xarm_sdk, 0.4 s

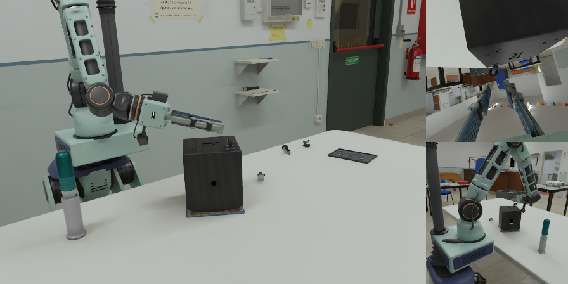R 531 147 997, 47 84 -29, -88 48 -4, 34. Base. Camera 1262 -368 1216, -79 55 -28, 58 81 -5
arm.set_servo_cartesian([531.0, 146.7, 997.4, -172.0, 72.9, -110.8])
arm.set_gripper_position(212)
base.move(0.0, 0.0, 0.0)

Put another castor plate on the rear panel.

arm.set_servo_cartesian([520.1, 176.1, 1013.3, -148.6, 66.7, -74.9])
arm.set_gripper_position(260)
base.move(0.0, 0.1, 0.0)
